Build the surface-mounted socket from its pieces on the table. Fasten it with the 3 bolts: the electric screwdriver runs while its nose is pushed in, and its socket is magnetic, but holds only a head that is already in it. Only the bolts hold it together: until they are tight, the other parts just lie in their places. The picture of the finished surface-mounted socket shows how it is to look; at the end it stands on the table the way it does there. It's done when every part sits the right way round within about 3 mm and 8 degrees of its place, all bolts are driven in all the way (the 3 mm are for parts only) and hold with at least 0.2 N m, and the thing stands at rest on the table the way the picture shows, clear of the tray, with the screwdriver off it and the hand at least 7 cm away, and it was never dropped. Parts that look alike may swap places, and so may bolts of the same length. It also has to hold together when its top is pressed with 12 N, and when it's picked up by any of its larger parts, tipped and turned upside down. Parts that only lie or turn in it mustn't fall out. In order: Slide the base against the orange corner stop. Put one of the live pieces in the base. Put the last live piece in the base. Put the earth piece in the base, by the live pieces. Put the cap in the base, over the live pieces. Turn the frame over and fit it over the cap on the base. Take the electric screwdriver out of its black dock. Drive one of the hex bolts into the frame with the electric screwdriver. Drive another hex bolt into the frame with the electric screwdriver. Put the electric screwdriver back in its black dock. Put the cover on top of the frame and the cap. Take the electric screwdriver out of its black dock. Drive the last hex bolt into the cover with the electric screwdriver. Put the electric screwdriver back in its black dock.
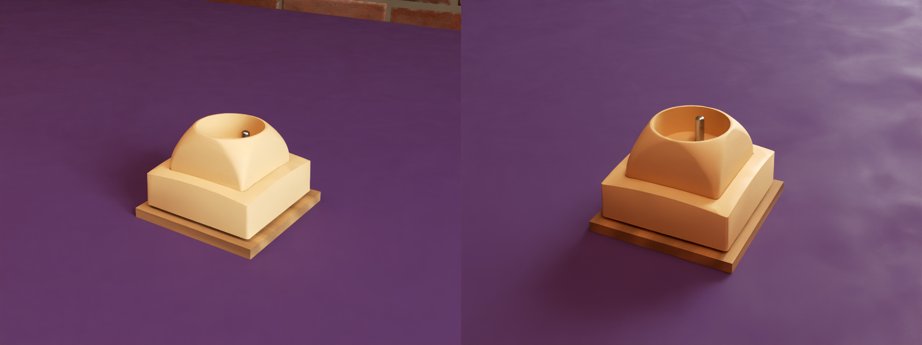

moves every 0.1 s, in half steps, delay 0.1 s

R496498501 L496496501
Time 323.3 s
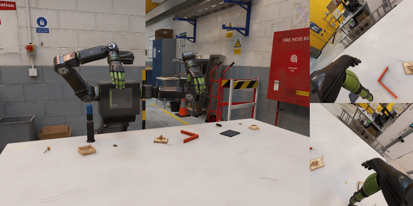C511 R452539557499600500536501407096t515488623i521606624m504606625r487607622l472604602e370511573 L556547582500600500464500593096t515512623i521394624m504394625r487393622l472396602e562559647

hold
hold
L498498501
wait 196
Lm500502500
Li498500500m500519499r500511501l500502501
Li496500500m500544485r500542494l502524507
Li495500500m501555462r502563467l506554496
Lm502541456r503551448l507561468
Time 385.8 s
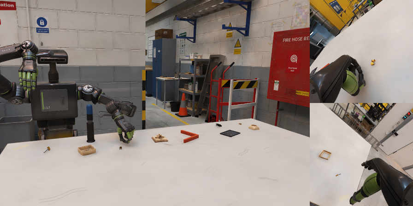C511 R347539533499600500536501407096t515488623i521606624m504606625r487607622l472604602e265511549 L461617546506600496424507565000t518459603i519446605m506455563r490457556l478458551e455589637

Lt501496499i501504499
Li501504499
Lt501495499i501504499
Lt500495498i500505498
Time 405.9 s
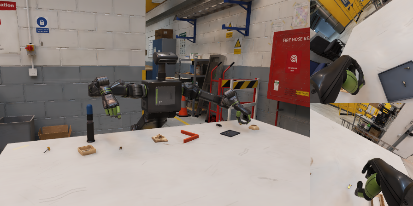C511 R453580534524597504536495407014t517526607i517568608m506544574r490540566l479539560e402554620 L646606607506600496424508564000t518457606i519448607m506455562r490457556l478458551e640586696

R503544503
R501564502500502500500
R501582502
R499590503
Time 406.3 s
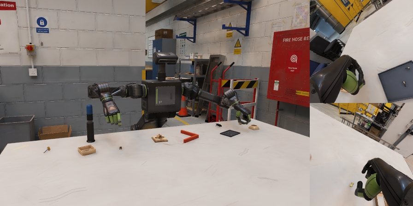C511 R454593534524597504535495406014t517526607i517568608m506544574r490540566l479539560e401557622 L646606607506600496424508564000t518457606i519448607m506455562r490457556l478458551e640586696

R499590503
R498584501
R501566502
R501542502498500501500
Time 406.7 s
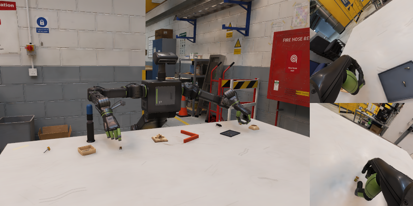C511 R453611534524597504535495406014t517526607i517568608m506544574r490540566l479539560e400561622 L646606607506600496424508564000t518457606i519448607m506455562r490457556l478458551e640586696

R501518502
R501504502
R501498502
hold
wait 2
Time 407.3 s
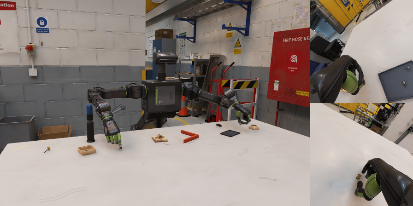C511 R454614534523597503535495406014t517526607i517568608m506544574r490540566l479539560e400562622 L646606607506600496424508564000t518457606i519448607m506455562r490457556l478458551e640586696

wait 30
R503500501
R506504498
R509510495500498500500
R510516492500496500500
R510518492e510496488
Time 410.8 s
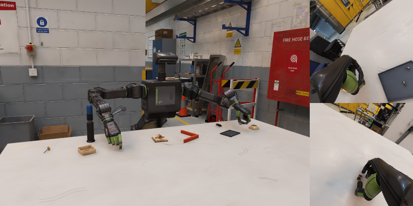C511 R455617532523597504536495407014t517526607i517568608m506544574r490540566l479539560e402562620 L646606607506600496424508564000t518457606i519448607m506455562r490457556l478458551e640586696

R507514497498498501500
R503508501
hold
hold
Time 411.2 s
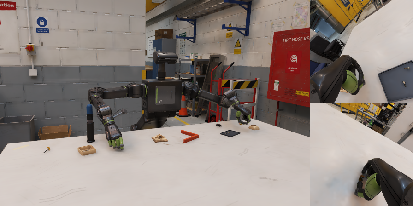C511 R456619532523597503537494407014t517526607i517568608m506544574r490540566l479539560e402562619 L646606607506600496424507564000t518457606i519448607m506455562r490457556l478458551e640585696

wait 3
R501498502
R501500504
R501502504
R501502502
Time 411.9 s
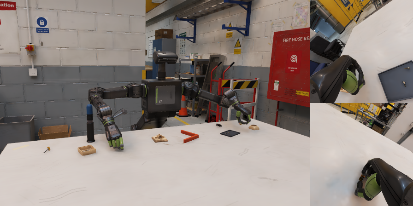C511 R456619532523597503537494407014t517526606i517568608m506544574r490540566l479539560e402562619 L646606607506600496424508564000t518457606i519448607m506455562r490457556l478458551e640585696

R501496502
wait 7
R499496503
hold
R501498504
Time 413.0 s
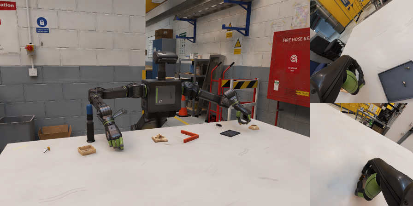C511 R456619532523597503537494407014t517526606i517568608m506544574r490540566l479539560e402562620 L646606607506600496424508564000t518457606i519448607m506455562r490457556l478458551e640585696

hold
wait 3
Rt500502500i500497500
Ri500498499
Rt500505498i501496498m500500498r500500498l500500498
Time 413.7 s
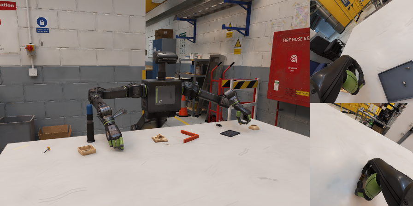C511 R456619532523597503537494407012t517527606i517566608m506544574r490540566l479539560e402562620 L646606607506600496424508564000t518457606i519448607m506455562r490457556l478458551e640585696

Rt500507497i501494497m500500497r500500497l501500497
Rt501507497i501493497m500500497
Rt501505499i501495499m500500497r500500497l501501497
Rt501505499i501496499m500500497r500500497
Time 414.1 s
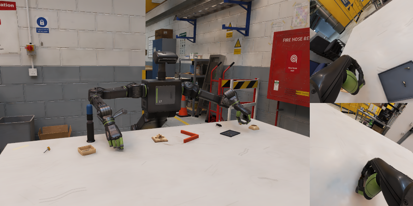C511 R456619532523597503537494407005t518532605i518562606m506544571r490540563l479539556e402562620 L646606607506600496424508564000t518457606i519448607m506455562r490457556l478458551e640585696

Ri501495499m500500497l500500498
R501500502t501506498m500500497r500500497l500500498
Ri501494498m500500497l500500498
Rt501507498i501493498m500500497r500501497l500501498
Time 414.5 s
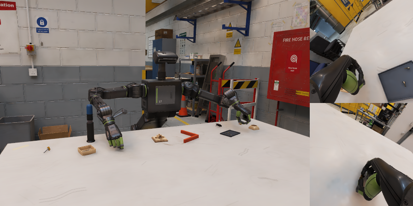C511 R456619532523597503537494407005t518533605i519562606m506544567r490540559l479540554e402562620 L646606607506600496424508564000t518457606i519448607m506455562r490457556l478458551e640585696

Rm500500497l500501498
hold
Rt501507497m500501498r499501498
R499500503l500501499
Rm500501499r499501499
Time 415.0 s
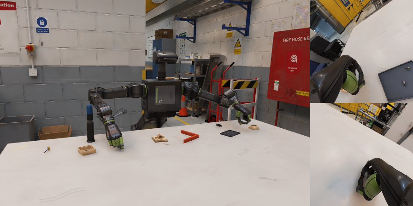C511 R456619532523597503537494407005t517533606i519562607m506545563r490542556l478542551e402562620 L646606607506600496424508564000t518457606i519448607m506455562r490457556l478458551e640585696

Rr500502499
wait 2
Re500542504
Le500500500
Re501518502
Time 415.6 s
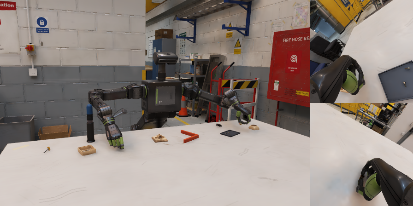C511 R456619532523597503537494407005t517533606i519562607m506545563r490543556l478542551e402566620 L646606607506600496424507564000t518457606i519448607m506455562r490457556l478458551e640586696

R500500500
hold
hold
R500498500
R500492500
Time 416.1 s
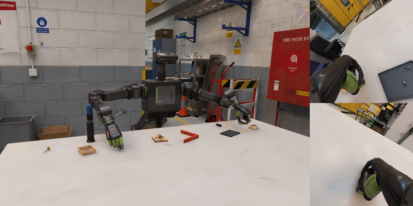C511 R456619532523597503537494407005t517533606i519561607m506545563r490543556l478542551e402567620 L646606607506600496424508564000t518457606i519448607m506455562r490457556l478458551e640585696

R505484502498498501500
R514474508493496505500
R525472514489494510500
R535476519483492517500
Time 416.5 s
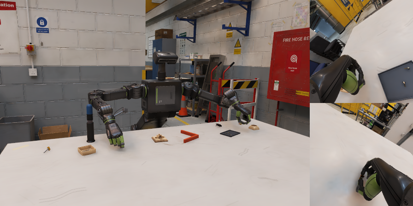C511 R458616533520598501539492408005t517533606i519561607m506545563r490543556l478542551e401566621 L646606607506600496424507564000t518457606i519448607m506455562r490457556l478458551e640585696

R543482524478488521500
R550482526476486522500
R553480527476486522500
R553482527477486524500
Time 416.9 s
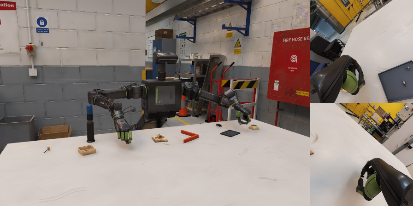C511 R467612537506599486549485414005t517533606i519561607m506545563r490543556l478542551e401565621 L646606607506600496424508564000t518457606i519448607m506455562r490457556l478458551e640585696

R550482526477486524500
R550484526477486524500
R551484528476484522500
R551486528476484522500
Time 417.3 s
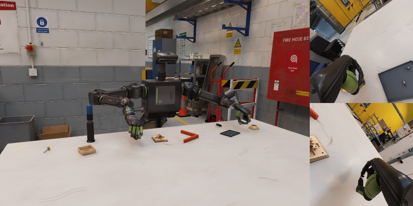C511 R477609542491594468561480423005t517533606i519561607m506545563r490543556l478542551e404566618 L646606607506600496424508564000t518457606i519448607m506455562r490457556l478458551e640585696

R548486527477486524500
R548488527475486524500
R549488529474486522500
R549488529476486522500e530502472
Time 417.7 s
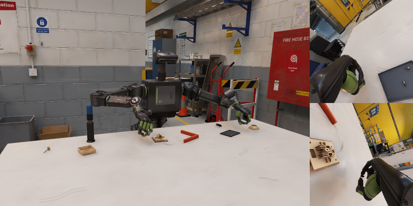C511 R488606547480584450572478435005t517533606i519561607m506545563r490543556l478542551e409568613 L646606607506600496424507564000t518457606i519448607m506455562r490457556l478458551e640585696

R548486527477486524500
R546488526477486524500
R546488528476486522500
R546488528474486522500
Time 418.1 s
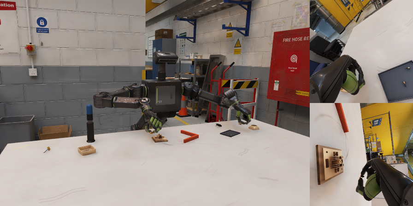C511 R498603552473570434582481446005t517533606i519561607m506545563r490543556l478542551e416569607 L646606607506600496424507564000t518457606i519448607m506455562r490457556l478458551e640585696

R548486527475486524500
R546486528477486524500
R546486528476486522500
R546486528476486522500
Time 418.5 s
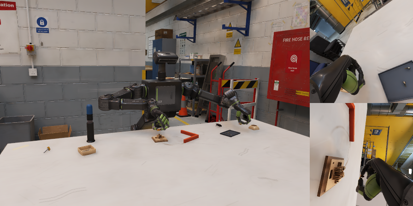C511 R508599557470551419590487459005t517533606i519561607m506545563r490543556l478542551e426572601 L646606607506600496424507564000t518457606i519448607m506455562r490457556l478458551e640585696

R544488526476486522500
R541488523478488521500e545498479
R533490520481490518500
R522492513486492514500
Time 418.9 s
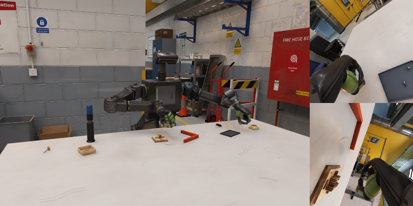C511 R518596562472532409595496470005t517533606i519561607m506545563r490543556l478542551e435572596 L646606607506600496424507564000t518457606i519448607m506455562r490457556l478458551e640585696

R512496508
R503496503499498503500
hold
hold
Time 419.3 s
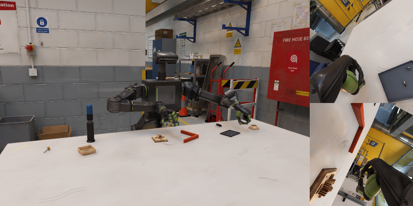C511 R521595563474526407596499473005t517533606i519561607m506545563r490543556l478542551e437572596 L646606607506600496424507564000t518457606i519448607m506455562r490457556l478458551e640585696

hold
B499499500
B495493500
B488484500
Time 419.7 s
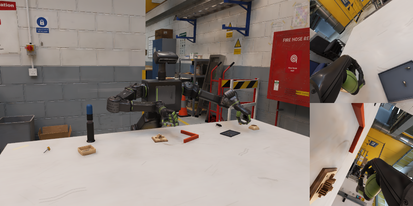C511 R520596563474527407596500473005t517533606i519561607m506545563r490543556l478542551e436572596 L645606607506600496424507564000t518457606i519448607m506455562r490457556l478458551e639585697

R493498503499500498500 B480474499
B473465499
B467458499
B463453500
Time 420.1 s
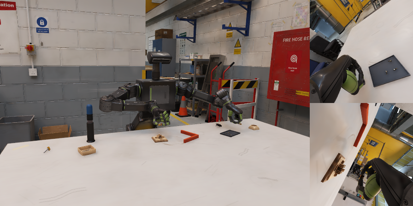C511 R502595568473527407596499472005t517533606i519561607m506545563r490543556l478542551e418572602 L627605612506600496424508565000t518457606i519448607m506455562r490457556l478458551e622585701

B461450499
B461449499
B462450499
Rt502507497 B464454499
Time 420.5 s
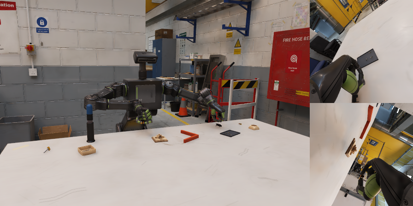C511 R475595576473527407596499472005t517533606i519561607m506545563r490543556l478542551e392572609 L601605620506600496424508565000t518457606i519448607m506455562r490457556l478458551e596585709

B468459499
B474466500
B481475500
B488485500
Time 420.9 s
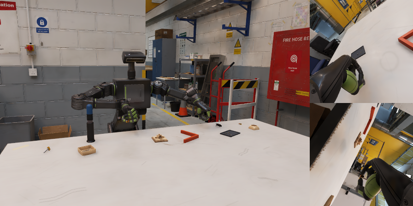C511 R456595582473527407596498472005t518533606i519561607m506545563r490543556l478542551e373572615 L582605625507600495424508565000t518457606i519448607m506455562r490457556l478458551e577585714

hold
hold
hold
hold
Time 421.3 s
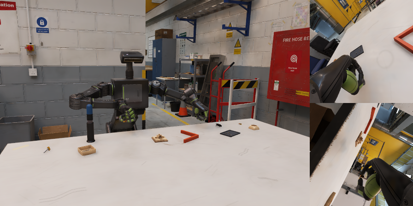C511 R455596582473527407596499472005t518533606i519561607m506545563r490543556l478542551e372572615 L581606626506600496424507565000t518457606i519448607m506455562r490457556l478458551e576585715

hold
hold
hold
hold
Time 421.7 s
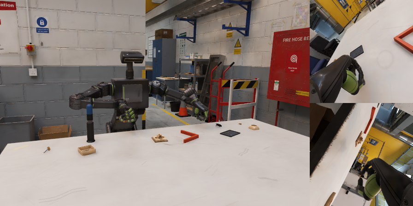C511 R455596582473527407596499472005t518533606i519561607m506545563r490543556l478542551e372572616 L581606626506600496424507565000t518457606i519448607m506455562r490457556l478458551e576585715

Rt501507496
hold
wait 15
R498500501
R498510501
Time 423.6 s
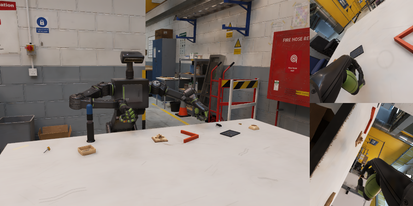C511 R455596582473527407596499472005t518533606i519561607m506545563r490543556l478542551e372572616 L581606626506600496424507565000t518457606i519448607m506455562r490457556l478458551e576585715

R497526499
R499546496
R498558494
R499552496
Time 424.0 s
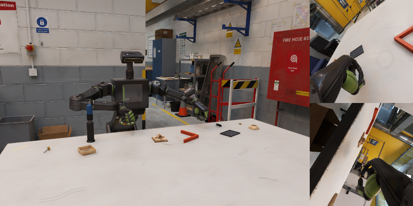C511 R455603581473527407596499472005t518533606i519561607m506545563r490543556l478542551e372577616 L581606626506600496424507565000t518457606i519448607m506455562r490457556l478458551e576585715

R497538499
R498518501t500507497
R499504503
hold
